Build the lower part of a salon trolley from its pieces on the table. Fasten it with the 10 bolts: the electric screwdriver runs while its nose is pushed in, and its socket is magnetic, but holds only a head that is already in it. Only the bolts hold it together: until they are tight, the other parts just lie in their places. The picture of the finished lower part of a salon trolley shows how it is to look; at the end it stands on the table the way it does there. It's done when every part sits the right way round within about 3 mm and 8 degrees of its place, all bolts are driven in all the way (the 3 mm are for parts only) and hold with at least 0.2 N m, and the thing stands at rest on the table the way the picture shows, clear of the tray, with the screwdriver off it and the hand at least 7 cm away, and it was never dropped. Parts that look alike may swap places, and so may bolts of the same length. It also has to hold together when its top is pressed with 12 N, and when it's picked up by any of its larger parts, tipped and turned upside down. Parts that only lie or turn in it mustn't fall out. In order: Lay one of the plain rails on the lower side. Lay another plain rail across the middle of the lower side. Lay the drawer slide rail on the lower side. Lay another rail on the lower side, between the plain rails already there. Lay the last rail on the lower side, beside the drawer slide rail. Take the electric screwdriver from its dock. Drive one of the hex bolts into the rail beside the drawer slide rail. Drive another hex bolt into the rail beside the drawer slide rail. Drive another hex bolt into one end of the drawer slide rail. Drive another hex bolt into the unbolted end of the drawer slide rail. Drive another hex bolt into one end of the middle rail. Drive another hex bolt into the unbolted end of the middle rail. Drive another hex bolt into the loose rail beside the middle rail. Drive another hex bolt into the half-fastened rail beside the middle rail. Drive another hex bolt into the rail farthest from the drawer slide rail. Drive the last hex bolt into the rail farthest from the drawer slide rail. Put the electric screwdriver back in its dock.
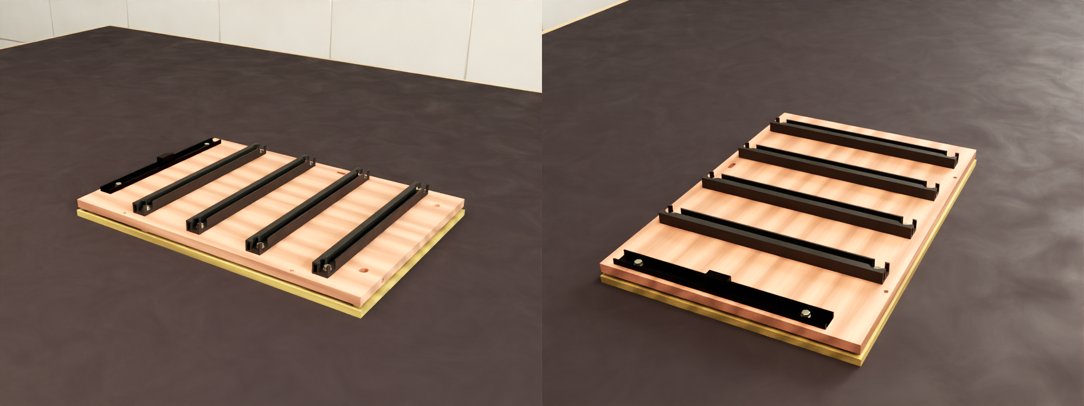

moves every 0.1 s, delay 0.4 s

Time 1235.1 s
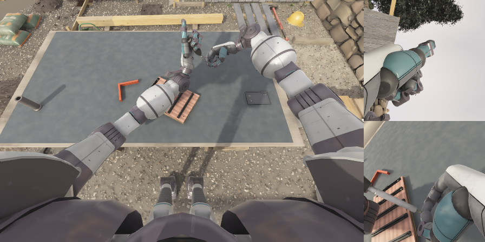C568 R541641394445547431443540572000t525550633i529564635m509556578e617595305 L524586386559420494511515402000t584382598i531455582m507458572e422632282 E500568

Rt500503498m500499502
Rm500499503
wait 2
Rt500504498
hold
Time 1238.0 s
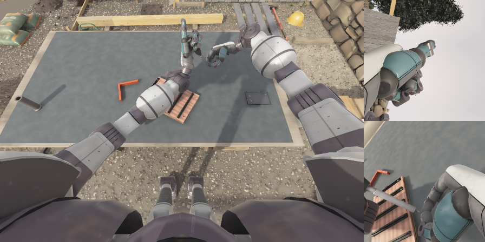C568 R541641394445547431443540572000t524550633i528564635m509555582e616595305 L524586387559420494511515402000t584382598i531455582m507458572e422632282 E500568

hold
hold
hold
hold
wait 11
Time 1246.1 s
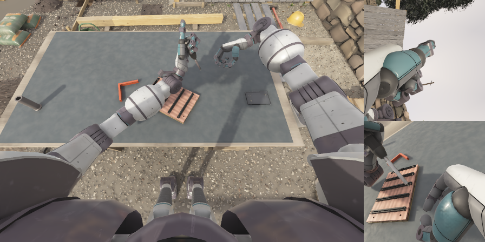C568 R559639391467560427417519552000t524544633i527573635m509555592e616591309 L523588382573431494505514401000t584382598i531455582m507458572e409629280 E500568

R521506486509484503500 L498509495499501508500
R521507485509484503500 L498510495499501508500
R520507485509484503500 L499509494499501508500
R519508485509484503500 L499510493499502508500
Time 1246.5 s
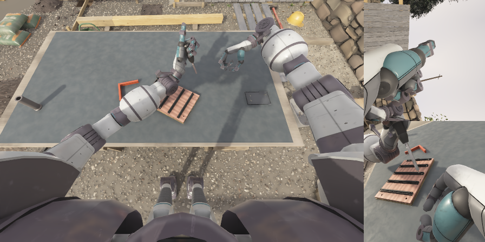C568 R569642385483570431405507531000t524544634i527573635m509555592e618589309 L523593379580440493501513401000t584382598i531455582m507458572e401626279 E500568

R519508486509485503500 L498510492500502508500
R519508487509485504500 L497509494500501508500
R519508487509484504500 L499510494499501507500
R519508486509484503500 L500511495499502507500
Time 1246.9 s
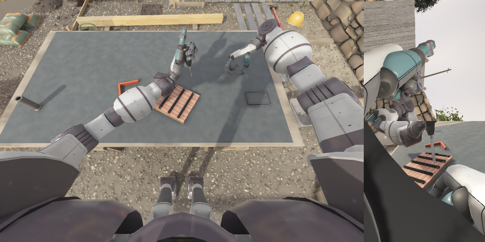C568 R577645380493578437401500511000t524544634i527573635m509555592e621589306 L522597377585448493499511401000t584382598i531455582m507458572e397624278 E500568

R520509486509485503500 L499511495499502508500
R520510486509485503500 L499511495500501508500
R521510486509484503500e515495489 L500513495500501507500
R521510486509484503500e517490489 L501512496500501506500
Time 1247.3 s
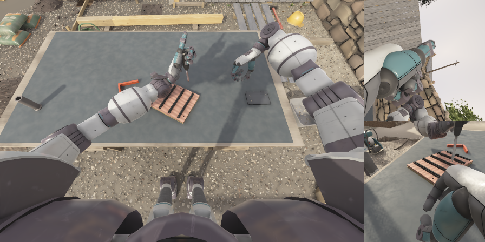C568 R587650374502586450401494485000t524544634i527573635m509555592e627590301 L522603374590457492495509401000t584382598i531455582m507458572e390621277 E500568

R522512486509485503500e520488488 L501511498500501504500
R521513484509485503500 L501511498
R520514484509485503500 L501512498499500502500
R519512486509486503500 L501508499
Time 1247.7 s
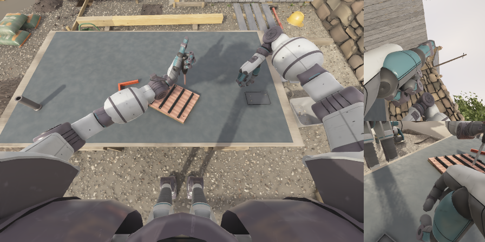C568 R595654369508592462407493465000t524544634i527573635m509555592e631589297 L522608372593465491493508401000t584382598i531455582m507458572e387618277 E500568

R516516488507488503500 L500509499
R512521491505491502500 L499510499
R508523495503494501500 L499508501
R504521499 L500506501
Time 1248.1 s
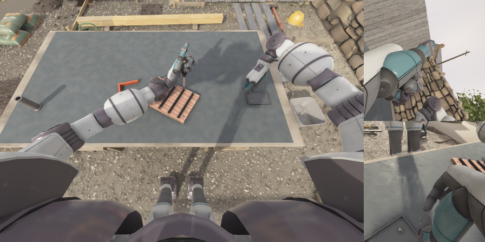C568 R605660362510597479419496442000t524544634i527573635m509555592e641585289 L522613371594468491493507401000t584382598i531455582m507458572e386618277 E500568

R501515500 L501504501
R500510500500500500500 L501503500
hold
hold
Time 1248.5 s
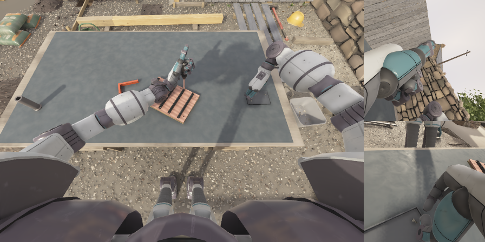C568 R609668360510598485425497434000t524544634i527573635m509555592e642587286 L522616371594468491493507401000t584382598i531455582m507458572e387619277 E500568

hold
hold
hold
hold
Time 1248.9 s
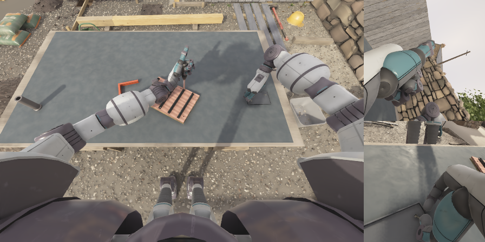C568 R609672360510598485425497434000t524544634i527573635m509555592e640589287 L522617371594468491493507401000t584382598i531455582m507458572e387619277 E500568

hold
hold
hold
hold
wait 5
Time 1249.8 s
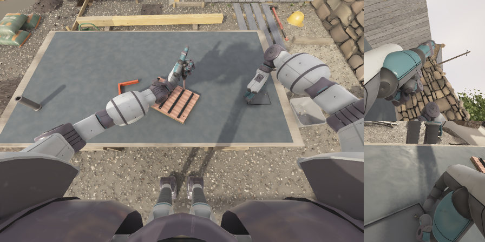C568 R609672360510598485425497434000t524544634i527573635m509555592e640588287 L522617371594468491493507401000t584382598i531455582m507458572e387619277 E500568

hold
hold
hold
hold
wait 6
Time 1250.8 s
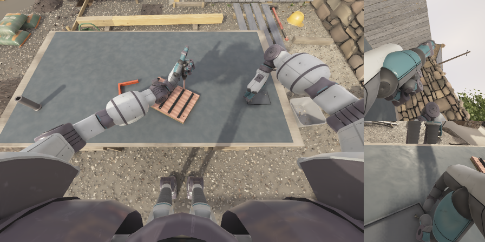C568 R609672360510598485425497434000t524544634i527573635m509555592e640588287 L522617371594468491493507401000t584382598i531455582m507458572e387619277 E500568

hold
hold
hold
hold
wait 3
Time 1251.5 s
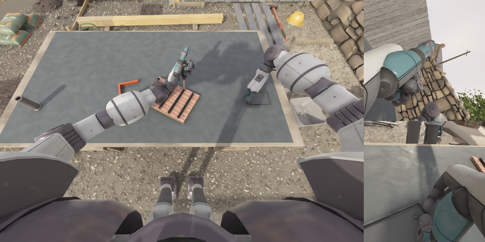C568 R609672360510598485425497434000t524544634i527573635m509555592e640588287 L522617371594468491493507401000t584382598i531455582m507458572e387619277 E500568

hold
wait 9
L501501501
L501503501
L501505500
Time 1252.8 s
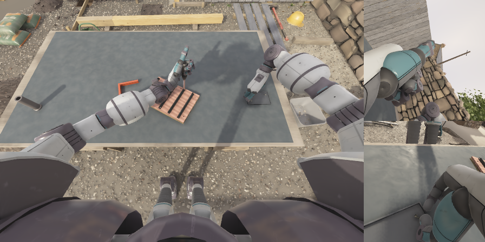C568 R609672360510598485425497434000t524544634i527573635m509555592e640588287 L522617371594468491493507401000t584382598i531455582m507458572e387619277 E500568

L501505500
L501503500
L500502500
L500502500
L500502500
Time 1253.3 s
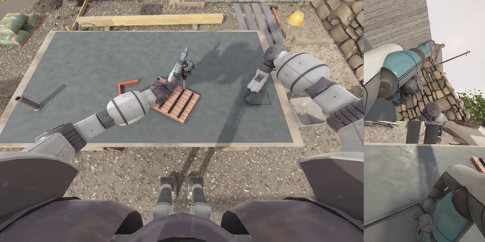C568 R609672360510598485425497434000t524544634i527573635m509555592e640588287 L523619371594468491493507401000t584382598i531455582m507458572e388619277 E500568

L500502500
L500500500
hold
hold
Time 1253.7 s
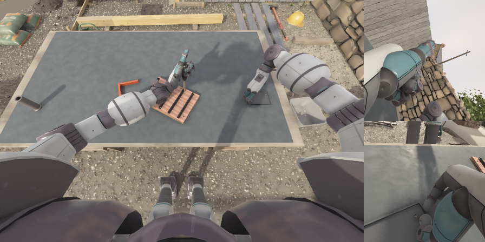C568 R609672360510598485425497434000t524544634i527573635m509555592e640589287 L523620371594468491493507401000t584382598i531455582m507458572e389619278 E500568

hold
hold
hold
hold
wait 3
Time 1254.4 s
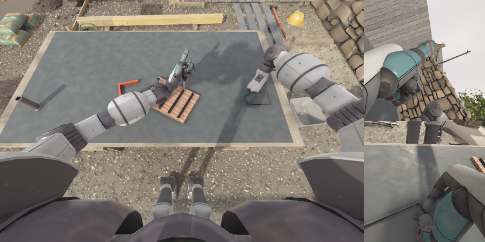C568 R609672360510598485425497434000t524544634i527573635m509555592e640589287 L523620371594468491493507401000t584382598i531455582m507458572e388619278 E500568

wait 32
L499499499
L499500500
L499500500
hold
L500499499
L500499498
hold
L500499501
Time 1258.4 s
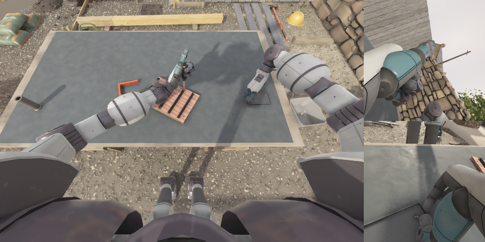C568 R609672360510598485425497434000t524544634i527573635m509555592e640588287 L522620371594468491493507401000t584382598i531455582m507458572e388619277 E500568

L500499502
L499499502
hold
L500499498
L500499497
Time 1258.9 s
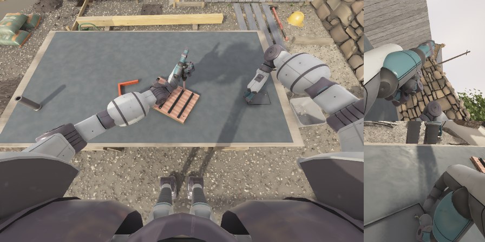C568 R609672360510598485425497434000t524544634i527573635m509555592e640588287 L522620371594468491493507401000t584382598i531455582m507458572e388619277 E500568

L499500498
L499500500
L500500501
L500500502
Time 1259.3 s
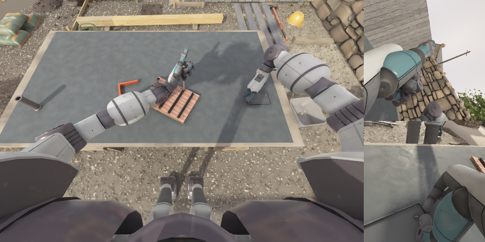C568 R609672360510598485425497434000t524544634i527573635m509555592e640588287 L522620371594468491493507401000t584382598i531455582m507458572e388619277 E500568

L501501501
L502501500
L502502499
L501503500
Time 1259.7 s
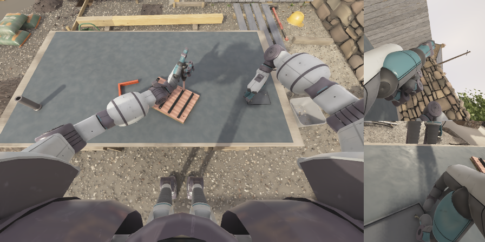C568 R609672360510598485425497434000t524544634i527573635m509555592e640588287 L522620371594468491493507400000t584382598i531455582m507458572e388619277 E500568

L500500500
hold
hold
hold
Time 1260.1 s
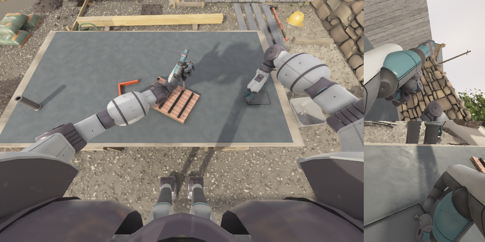C568 R609672360510598485425497434000t524544634i527573635m509555592e640589287 L522620371594469491493507401000t584382598i531455582m507458572e388619278 E500568

hold
hold
hold
hold
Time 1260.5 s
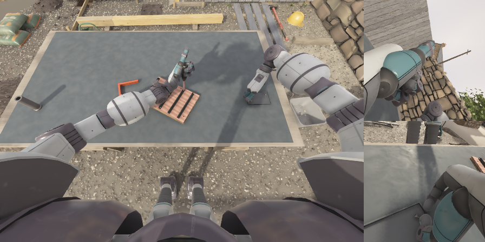C568 R609672360510598485425497434000t524544634i527573635m509555592e640589287 L522620371594468491493507401000t584382598i531455582m507458572e388619277 E500568

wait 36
L499499500
hold
L501499500
L503499500
L503499499
hold
hold
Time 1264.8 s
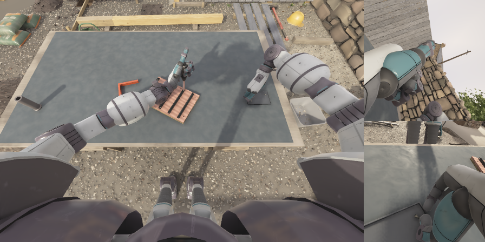C568 R609672360510598485425497434000t524544634i527573635m509555592e640588287 L522620371594468491493507401000t584382598i531455582m507458572e388619277 E500568

L500500500
L500501500
hold
L499500500
hold
L499500499
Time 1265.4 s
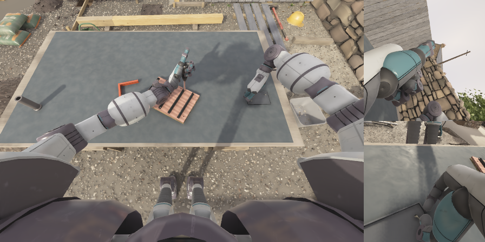C568 R609672360510598485425497434000t524544634i527573635m509555592e640588287 L523620371594468491493507401000t584382598i531455582m507458572e389620277 E500568

hold
L499500500
L499500502
L499500503500500500500
hold
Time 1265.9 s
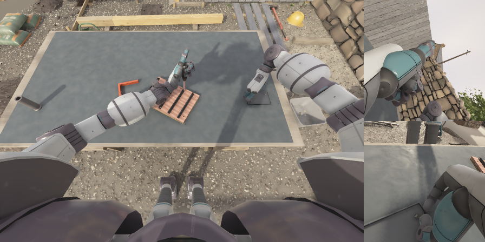C568 R609672360510598485425497434000t524544634i527573635m509555592e640589287 L523620371594468491493507401000t584382598i531455582m507458572e388619277 E500568

L500500500
L499500498
hold
hold
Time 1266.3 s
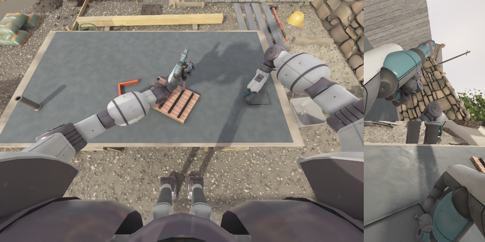C568 R609672360510598485425497434000t524544634i527573635m509555592e640589287 L522620372594468491493507401000t584382598i531455582m507458572e388619278 E500568

L500500501
hold
hold
L501501500
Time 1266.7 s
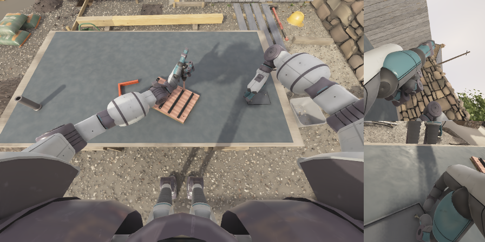C568 R609672360510598485425497434000t524544634i527573635m509555592e640588287 L522620371594467491493507401000t584382598i531455582m507458572e388619277 E500568

hold
L502501499
L502502499
hold
L501502500
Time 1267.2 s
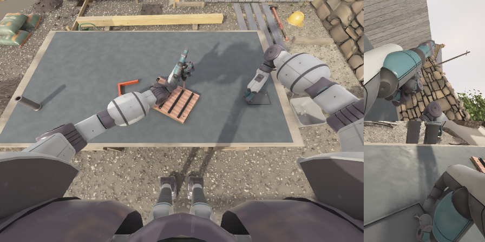C568 R609672360510598485425497434000t524544634i527573635m509555592e640588287 L522621371594467491493507401000t584382598i531455582m507458572e389619278 E500568

hold
L501502499
L500499500
L499499501500500500500
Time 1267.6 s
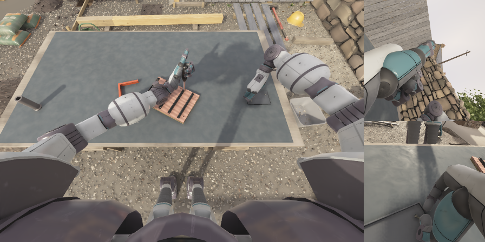C568 R609672360510598485425497434000t524544634i527573635m509555592e640588287 L523621371594468491493507401000t584382598i531455582m507458572e389620278 E500568

hold
L500499500
hold
hold
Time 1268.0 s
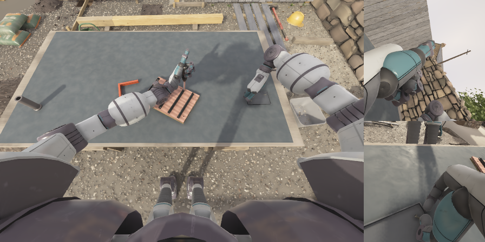C568 R609672360510598485425497434000t524544634i527573635m509555592e640589287 L523622371594468491492507401000t584382598i531455582m507458572e389620278 E500568

hold
hold
hold
hold
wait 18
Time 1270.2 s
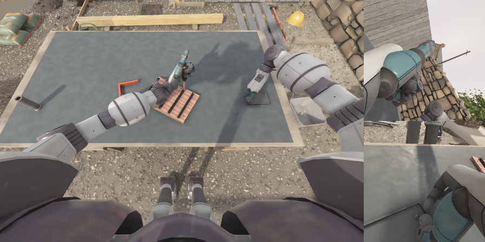C568 R609672360510598485425497434000t524544634i527573635m509555592e640588287 L523621371594468491493507401000t584382598i531455582m507458572e389620277 E500568

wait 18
L501502499500500500500
L501504499
L501506500
hold
L500504500
L500504500
L500505500
hold
